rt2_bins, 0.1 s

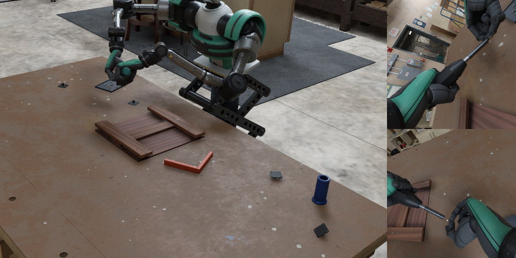R 577 -14 861, -18 78 -60, 86 -17 -48, 0, tips 17 40 106, 19 52 107, 7 45 64, -10 43 57, -21 41 52. L 685 119 896, 49 12 -86, -56 80 -21, 0, tips 37 -65 101, 20 -35 73, 5 -33 72, -9 -28 69, -21 -27 68. Base. Camera 1719 1680 1714, -60 -65 -47, -75 65 5

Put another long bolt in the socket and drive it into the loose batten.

0 129 129 128 127 126 127 255 128 128 128 128 128 128 128 128 128 128 128 128 128 128 128 128 128 128 128 128 128 255 128 128 128 128 128 128 128 128 128 128 128 128 128 128 128 128 128 128
